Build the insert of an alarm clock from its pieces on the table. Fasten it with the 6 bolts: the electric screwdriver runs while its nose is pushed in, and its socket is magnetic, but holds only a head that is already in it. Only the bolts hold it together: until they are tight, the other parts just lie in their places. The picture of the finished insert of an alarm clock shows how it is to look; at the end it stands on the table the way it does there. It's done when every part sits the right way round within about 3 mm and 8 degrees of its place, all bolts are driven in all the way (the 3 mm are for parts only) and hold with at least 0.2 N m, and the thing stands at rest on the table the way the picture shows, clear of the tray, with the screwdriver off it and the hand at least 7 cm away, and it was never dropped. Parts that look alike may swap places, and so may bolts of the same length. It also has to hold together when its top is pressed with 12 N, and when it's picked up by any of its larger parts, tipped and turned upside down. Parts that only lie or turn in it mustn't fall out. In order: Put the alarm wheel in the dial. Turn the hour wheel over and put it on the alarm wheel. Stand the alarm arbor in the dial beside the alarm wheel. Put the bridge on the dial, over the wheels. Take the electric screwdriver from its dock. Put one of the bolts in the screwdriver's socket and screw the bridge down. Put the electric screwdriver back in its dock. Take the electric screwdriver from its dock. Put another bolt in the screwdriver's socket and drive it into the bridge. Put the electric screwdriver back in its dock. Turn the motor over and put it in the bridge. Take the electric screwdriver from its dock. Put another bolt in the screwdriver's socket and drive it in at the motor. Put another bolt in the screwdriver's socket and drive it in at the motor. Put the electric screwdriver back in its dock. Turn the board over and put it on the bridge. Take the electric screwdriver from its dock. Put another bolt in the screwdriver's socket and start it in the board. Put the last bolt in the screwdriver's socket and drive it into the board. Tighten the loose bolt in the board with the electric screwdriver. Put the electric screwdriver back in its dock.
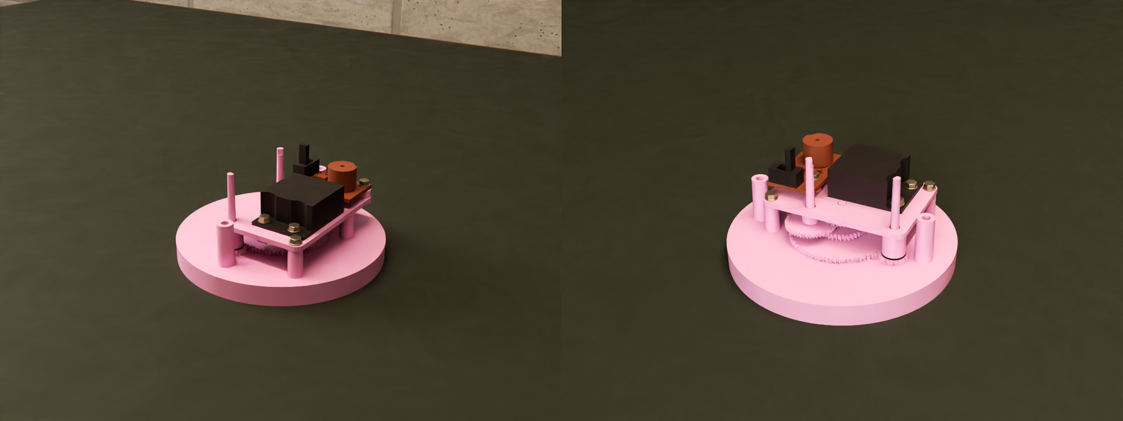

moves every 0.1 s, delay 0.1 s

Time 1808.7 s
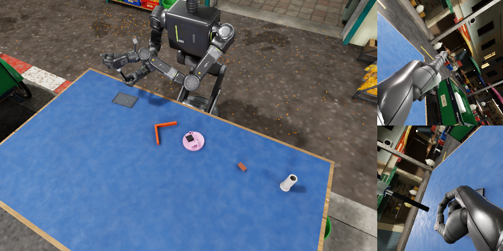C554 R405735499494493400403525504000t518540605i521550607m507545562r490543556l478542551e435744621 L383681501407491535536492593000t568405578i521453588m505456583r489463576l471456573e502722489

R499499499504496504500t500494502i498508500m500499509r501496505l501498505e495496504 L503498499e502495492
R499500498507494507500t500491502i498512501m500501508r500498508l501498508e490494505 L503497499500501500500e503493490
R498500498509491509500m500501504e484491506 L504497498e503493490
R498500498511490510500t500496500m500500502r500500504e480489507 L504498498499501500500e504493489
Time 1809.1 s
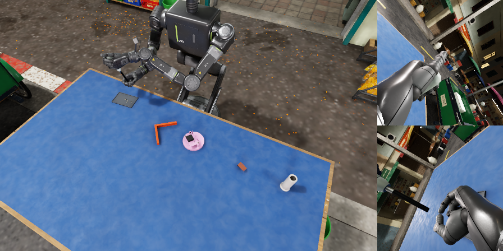C554 R405735499501500400402517499003t517534607i519559608m507545571r490540563l479539557e431742623 L384681500407491536537492593000t568405578i521453588m505456583r489463576l471456573e503720486

R498499498511489511500r500500502e477487507 L505498498e504493489
R498499497511489512500m500499503e473485505 L505497498499501500500e504493489
R497499497511489512500 L506498498e505493489
R498499497512489511500 L506497497500502501500e506493489
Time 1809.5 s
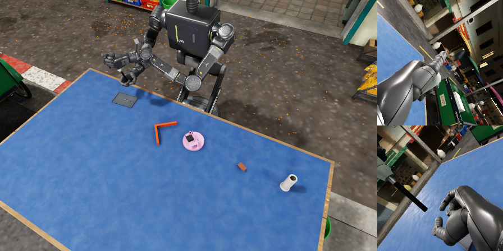C554 R404736498516517403401503485006t517532607i518562608m507544574r490540566l479539559e419736625 L385680500408491537538493592000t568405578i521453588m505456583r489463576l471456573e505718482

R498500498512489511500 L506497496e506493488
R499500497511489511500 L507497497499502501500e506492488
R499500497511489511500 L508497497e507492488
R498499496512489512500 L508496496499502501500e507492489
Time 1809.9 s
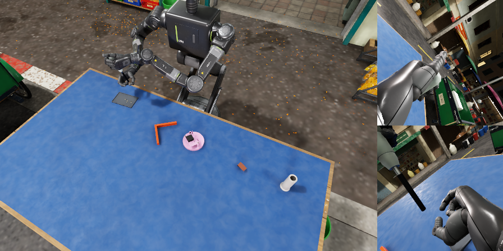C554 R404737497526536411405491469006t517532607i518562608m507544575r490540566l479539559e401722624 L388680499409489539540495592000t568405578i521453588m505456583r489463576l471456573e508716477

R498500496512489512500 L508498496499502501500e508492489
R498500496512489511500 L509496495499502501500e509492488
R499500496512489511500 L510496495499502501500
R499500497511489512500 L510496495499503501500
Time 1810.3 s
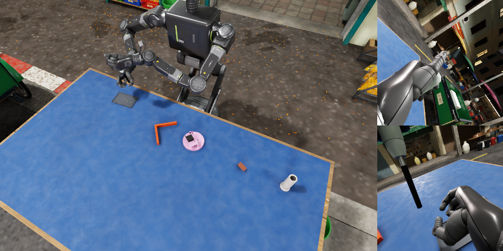C554 R403738496532556423414483452006t517532607i518562608m507544575r490540566l479539559e388707619 L391679497410488542542496591000t568405578i521453588m505456583r489463576l471456573e512714473

R499499497511489512500 L510495495499503501500
R500499497512489511500 L511495496499503502500e508504498
R500499497512489511500 L511496495
R500500497512489511500 L511497495500502501500e509507500
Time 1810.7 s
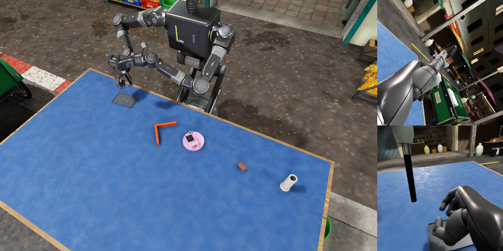C554 R402739495532573440426479436006t517532607i518562608m507544575r490540566l479539559e382698614 L395678495412486545546498589000t568405578i521453588m505456583r489463576l471456573e516715471

R500500497511489511500 L511495496499503502500
R500499496511489512500 L511495496499503502500
R500500496512488512500 L511495496499503502500
R501500497512488512500 L511495495499503501500
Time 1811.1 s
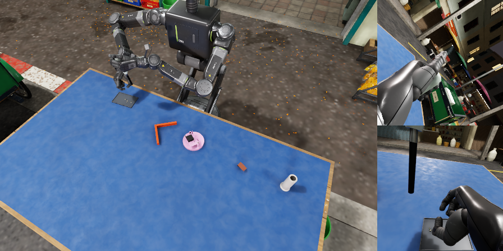C554 R402741494527586457441480422006t517532607i518562608m507544575r490540566l479539559e379696608 L399676493414484548549500587000t568405578i521453588m505456583r489463576l471456573e521717470

R501500497511489511500 L511496495499503501500
R501501497511489511500 L511496496499502502500
R501501496512489512500 L510496497499502502500
R501501496512489512500 L510495496499503501500
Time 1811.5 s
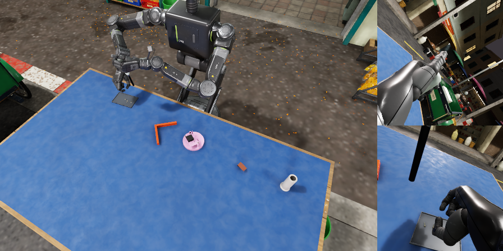C554 R401742493518596477457487411006t517532607i518562608m507544575r490540566l479539559e378697601 L403675491416482552552502585000t568405578i521453588m505456583r489463576l471456573e525717468

R501500496511489511500 L511495496498503501500
R501501497511488511500 L511495496499502502500
R500501497510487509500 L511495496499502502500
R500502497507486505500 L511495496499503501500
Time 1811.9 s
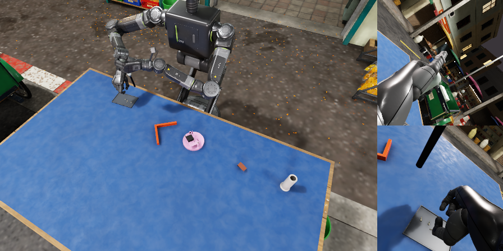C554 R401743493505600495474497403006t517532607i518562608m507544575r490540566l479539559e377699592 L407674489419480555555504583000t568405578i521453588m505456583r489463576l471456573e529716466

R499502497504484501500 L511495495499503501500
R499503497503483497500 L510496496499503502500
R498503496502481495500 L510496496499502502500
R498503496502481495500 L510496496499502501500e508502499
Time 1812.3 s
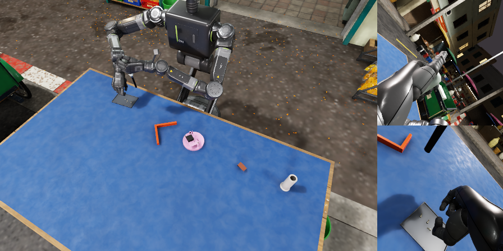C554 R400745491505600503498503400006t517532607i518562608m507544575r490540566l479539559e376699590 L411673487421479558558507581000t568405578i521453588m505456583r489463576l471456573e533715464

R498503497502481495500 L510495495499503501500
R498503497502482495500 L510496496499503502500
R497503496502482495500 L510496497499502502500
R497503496502481495500 L510496496499502501500
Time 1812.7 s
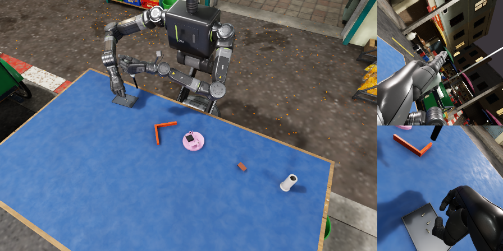C554 R398747490512599509528505404006t517532607i518562608m507544575r490540566l479539559e377700585 L415671485424477561561509579000t568405578i521453588m505456583r489463576l471456573e537715463

R497503497502481495500 L509496496499502501500
R498504497502481495500 L508496497499502501500
R498505497502481495500 L507497497499502501500
R498504497502482495500 L507497498
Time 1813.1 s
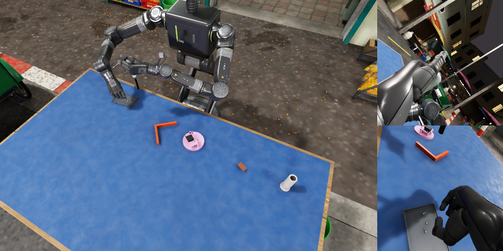C554 R397749489516598515551505414006t517532607i518562608m507544575r490540566l479539559e378703576 L418670483426477563563510577000t568405578i521453588m505456583r489463576l471456573e540714462

R498504497502482495500 L506497498499501501500
R499504497502481495500 L506496499499501501500
R499504496502481496500 L506497499499501501500
R499504496502482496500 L506497499
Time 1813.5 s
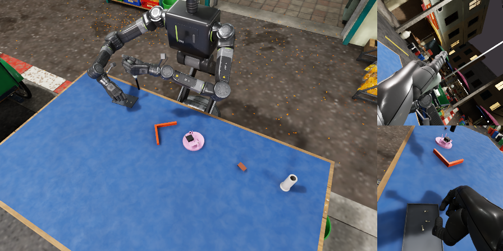C554 R396751488519596522572502431006t517532607i518562608m507544575r490540566l479539559e381705565 L420670483427476565564512576000t568405578i521453588m505456583r489463576l471456573e542713461

R500507498502485496500 L505497499499501500500
R502513501502490497500 L505497500
R503517503501495499500 L504498500499501500500
R503518505 L504498500
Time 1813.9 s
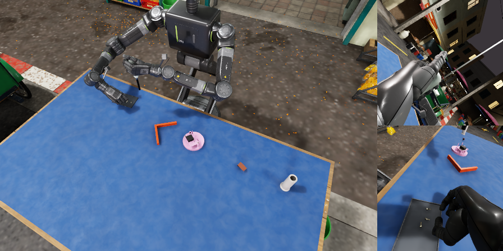C554 R396756487519594528584499446006t517532607i518562608m507544575r490540566l479539559e385707557 L421669482428476565565513575000t568405578i521453588m505456583r489463576l471456573e544712460

R503513504
hold
R502500500
hold
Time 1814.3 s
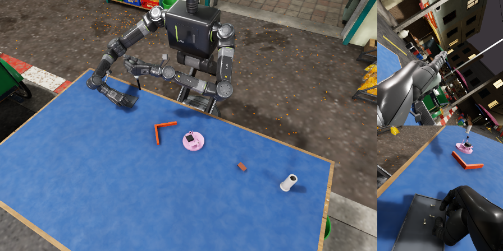C554 R396760488519594528584500446006t517532607i518562608m507544575r490540566l479539559e385708558 L422669482429476566565513575000t568405578i521453588m505456583r489463576l471456573e544712460

hold
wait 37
R501499501
R502501502
R502502503
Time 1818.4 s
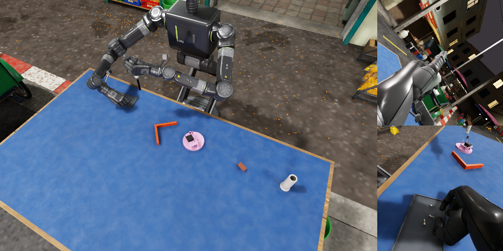C554 R396761488518594528584500446006t517532607i518562608m507544575r490540566l479539559e385708558 L422669482429476566565513575000t568405578i521453588m505456583r489463576l471456573e544712460

R502503503
R503503503
R503504503
R503504503
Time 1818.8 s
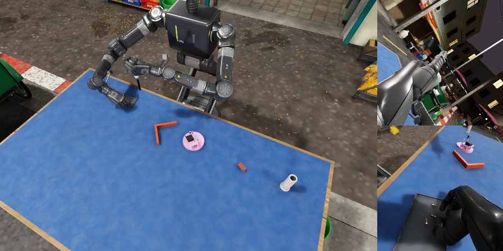C554 R397762489518594528584500446006t517532607i518562608m507544575r490540566l479539559e385709559 L422669482429476566565513575000t568405578i521453588m505456583r489463576l471456573e544712460

R502504503e498499501
R502504503
R502503503500500501500
R503502502
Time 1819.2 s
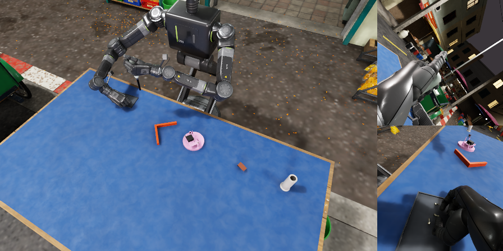C554 R398765491518594529584500446006t517532607i518562608m507544575r490540566l479539559e385709560 L422669482429476566565513575000t568405578i521453588m505456583r489463576l471456573e544712460

R502501501
hold
R500500501 L502499500500500500500
hold
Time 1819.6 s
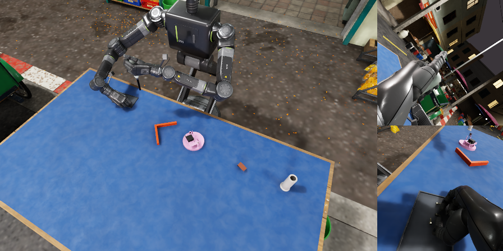C554 R398766491518594529584501446006t517532607i518562608m507544575r490540566l479539559e385710560 L422669482429476566565513575000t568405578i521453588m505456583r489463576l471456573e544712460

R500500501
R501500501
L501498501
R501499500
Ri499500500
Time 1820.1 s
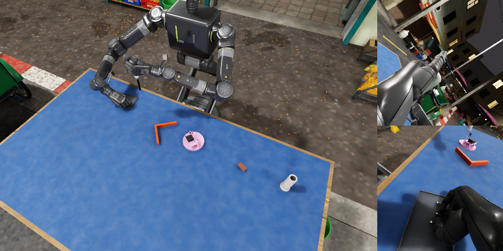C554 R398766491518594529584500446006t518532606i518562608m507544575r490540566l479539559e385710560 L422669482429476566565513575000t568405578i521453588m505456583r489463576l471456573e544712460

hold
hold
R501499501
Ri500500499
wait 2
R502500501i500500501
R503502501t500502500i500498501
Rt500505500i500496500
Ri501495500 L502499500
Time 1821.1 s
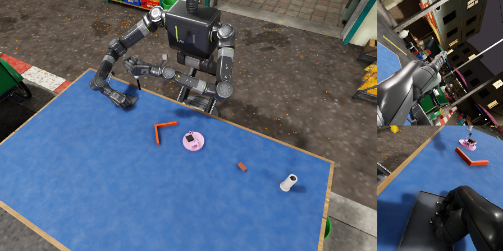C554 R398766491518594528584500446004t518534606i518561607m507544575r490540566l479539559e385710560 L422669482429476566565513575000t568405578i521453588m505456583r489463576l471456573e544712460

Ri501495500
Ri501496501
Ri500496501
Rt499501501i500496501
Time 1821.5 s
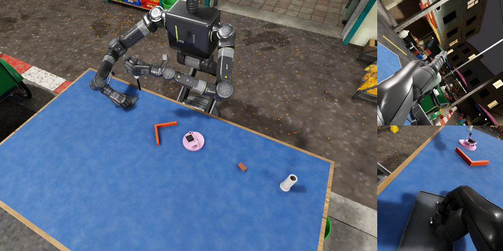C554 R398766491518594528584500446000t518537606i519555608m507544575r490540566l479539559e385710560 L422669482429476566565513575000t568405578i521453588m505456583r489463576l471456573e544712460

Rt500502500i500496500
Rt500503500
Rt500504500
Rt500499500
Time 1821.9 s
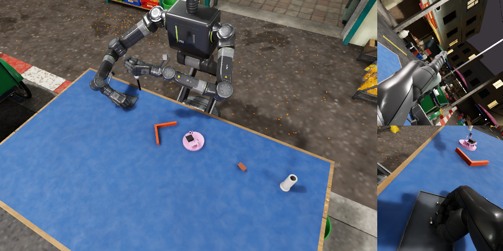C554 R398766491518594528584500446000t518539606i519552608m507544575r490540566l479539559e385710560 L422669482429476566565513575000t568405578i521453588m505456583r489463576l471456573e544712460

R502499501t500501499i501497499m500500498r500500499l500500499
R502497501t500504498i501495497m500500497r500500497l500500497
R501494501t500505497i501495497m500500497
R502491500t501506497i501494497m500500497r500500497
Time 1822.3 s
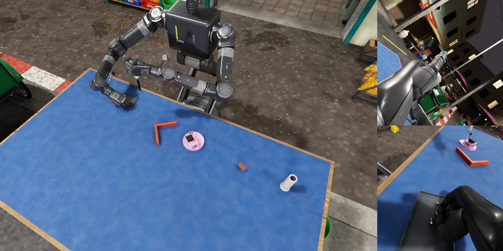C554 R398765491518594529584501446000t518538606i519551608m507544572r490540563l479540557e385710561 L422670481429476566565513575000t568405578i521453588m505456583r489463576l471456573e544712460

R502491500m500500497r500500497l501501498
R502492500m500500497l501501498
R501494500m500500497r500500497l501501498
Rm500500497l500500498
